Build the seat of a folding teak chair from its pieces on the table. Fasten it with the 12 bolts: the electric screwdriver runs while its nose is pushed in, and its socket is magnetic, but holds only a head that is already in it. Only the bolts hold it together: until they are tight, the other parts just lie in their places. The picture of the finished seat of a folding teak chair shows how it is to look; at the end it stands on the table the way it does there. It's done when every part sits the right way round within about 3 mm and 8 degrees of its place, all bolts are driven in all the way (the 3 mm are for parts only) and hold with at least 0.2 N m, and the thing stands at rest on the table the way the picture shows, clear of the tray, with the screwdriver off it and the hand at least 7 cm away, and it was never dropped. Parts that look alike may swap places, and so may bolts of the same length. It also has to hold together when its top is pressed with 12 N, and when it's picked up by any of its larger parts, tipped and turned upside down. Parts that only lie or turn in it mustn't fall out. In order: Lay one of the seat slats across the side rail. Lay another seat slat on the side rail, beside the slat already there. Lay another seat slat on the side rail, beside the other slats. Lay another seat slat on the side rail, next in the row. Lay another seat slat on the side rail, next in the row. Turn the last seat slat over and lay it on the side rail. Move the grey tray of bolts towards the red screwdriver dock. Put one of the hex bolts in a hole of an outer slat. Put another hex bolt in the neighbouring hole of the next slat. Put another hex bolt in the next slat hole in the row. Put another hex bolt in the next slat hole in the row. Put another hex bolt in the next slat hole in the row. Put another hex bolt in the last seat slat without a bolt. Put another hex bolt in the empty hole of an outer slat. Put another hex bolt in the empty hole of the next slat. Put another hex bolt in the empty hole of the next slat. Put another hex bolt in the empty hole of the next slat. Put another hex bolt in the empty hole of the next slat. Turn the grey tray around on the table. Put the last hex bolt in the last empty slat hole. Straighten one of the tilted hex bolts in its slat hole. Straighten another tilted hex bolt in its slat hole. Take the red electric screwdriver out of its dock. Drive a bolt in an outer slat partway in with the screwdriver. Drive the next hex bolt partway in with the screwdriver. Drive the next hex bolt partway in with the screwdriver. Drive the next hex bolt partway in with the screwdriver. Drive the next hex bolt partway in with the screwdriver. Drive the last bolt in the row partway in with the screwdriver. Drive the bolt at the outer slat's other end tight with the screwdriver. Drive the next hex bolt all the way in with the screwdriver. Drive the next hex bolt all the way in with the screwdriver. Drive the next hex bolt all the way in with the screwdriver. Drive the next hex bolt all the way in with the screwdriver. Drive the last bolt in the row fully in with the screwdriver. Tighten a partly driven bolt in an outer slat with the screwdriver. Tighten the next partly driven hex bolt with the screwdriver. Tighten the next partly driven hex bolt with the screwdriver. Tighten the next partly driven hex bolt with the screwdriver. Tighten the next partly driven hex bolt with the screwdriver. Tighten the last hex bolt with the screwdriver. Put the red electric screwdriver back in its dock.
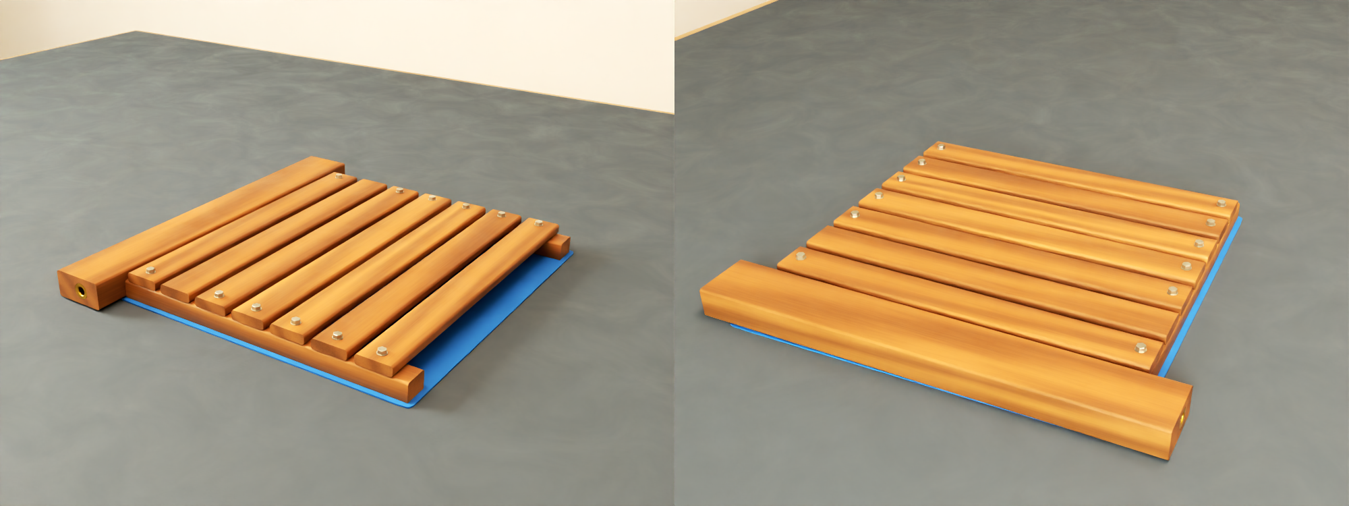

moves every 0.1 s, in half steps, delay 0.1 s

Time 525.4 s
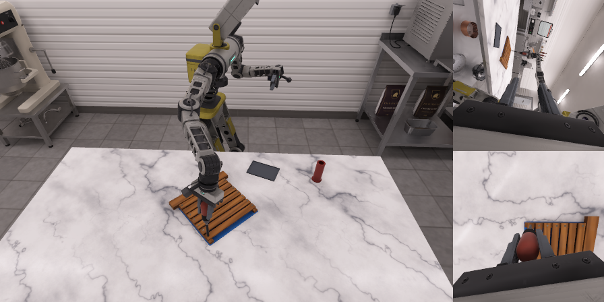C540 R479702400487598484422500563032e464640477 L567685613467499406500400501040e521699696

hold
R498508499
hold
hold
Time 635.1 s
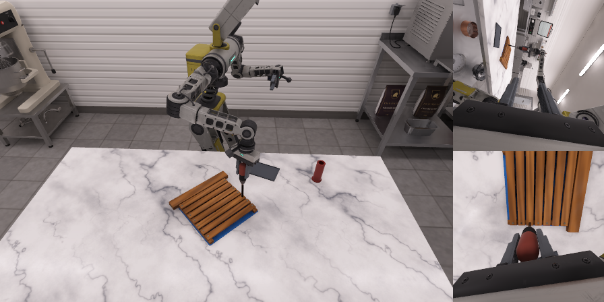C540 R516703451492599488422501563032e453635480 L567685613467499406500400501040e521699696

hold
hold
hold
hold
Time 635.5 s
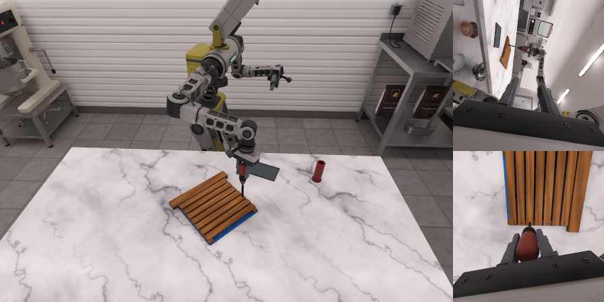C540 R516703450492599488422501563032e453635480 L567685613467499406500400501040e521699696

hold
hold
hold
hold
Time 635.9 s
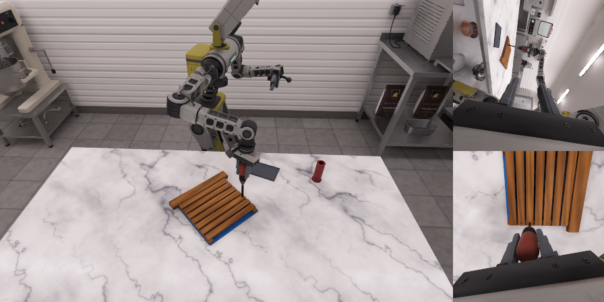C540 R516703450492599489422501563032e453635480 L567685613467499406500400501040e521699696

hold
R500510500
hold
hold
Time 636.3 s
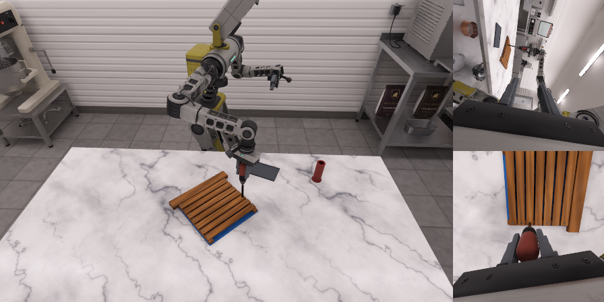C540 R516704450492599489422501563032e453635480 L567685613467499406500400501040e521699696

R499510502
R497510501
hold
R498510499
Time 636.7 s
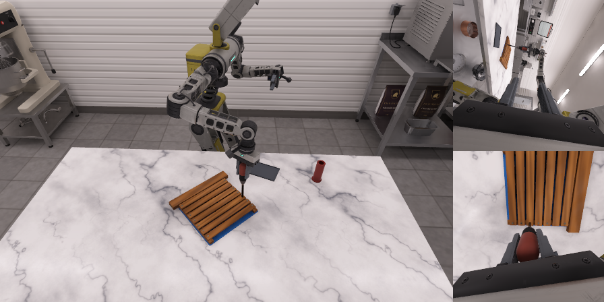C540 R516704451492599488422501563032e453635480 L567685613467499406500400501040e521699696

hold
R498512499
hold
hold
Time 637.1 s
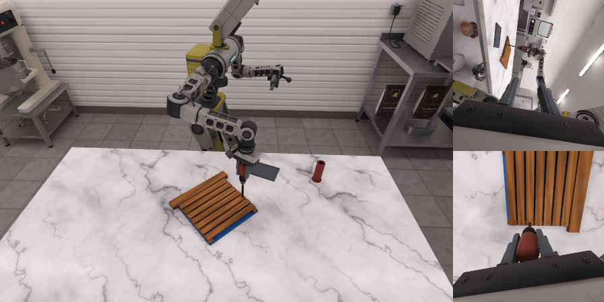C540 R516704450492599489422501563032e453635480 L567685613467499406500400501040e521699696

hold
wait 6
R500500500
R500486500
R505478493
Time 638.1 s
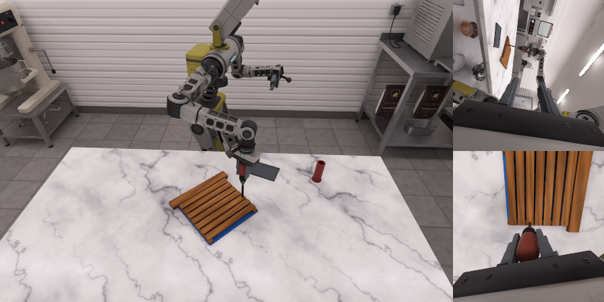C540 R516703450492599489422501563032e453635480 L567685613467499406500400501040e521699696

R511468483
R521474476
R527492472
R523504477
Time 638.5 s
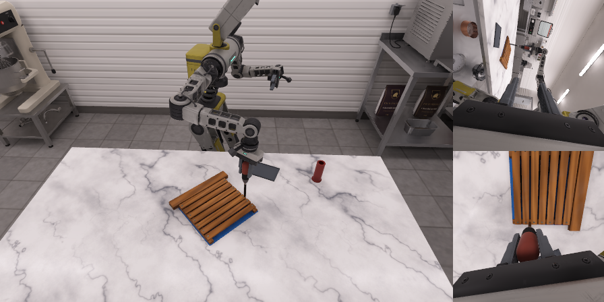C540 R519699446492599489422501563032e456637479 L567685613467499406500400501040e522699697

R511510489
R502506496
R500502500
hold
